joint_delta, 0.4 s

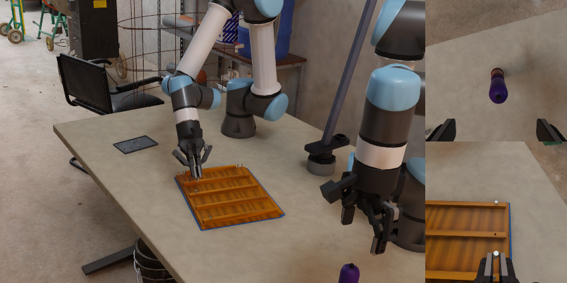R joints 12 14 127 160 56 120, 499 -52 869, 14 60 -79, 97 -22 0, 6. L joints -34 0 97 98 90 -49, 543 581 1057, 1 0 -100, -26 -97 0, 85. Camera 1157 989 1547, -51 -75 -43, -83 55 4

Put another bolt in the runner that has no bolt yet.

R522589505691439587498 L500501498497500500500
